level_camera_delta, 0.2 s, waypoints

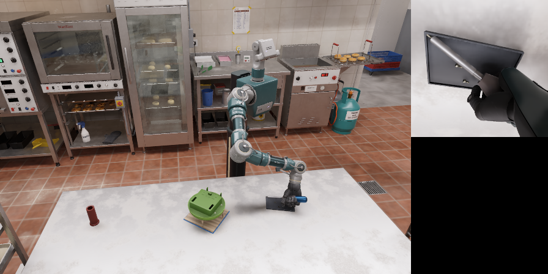R 394 1036 1054, -49 33 -81, 32 93 19, 0, tips 35 63 103, 20 36 70, 6 35 69, -9 31 65, -21 30 63. Base. Camera 1069, -1 50 87, 100 2 0

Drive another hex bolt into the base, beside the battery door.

R505495497499498499500t499502499i502509486m500512491r499513488l501510484 B500500500
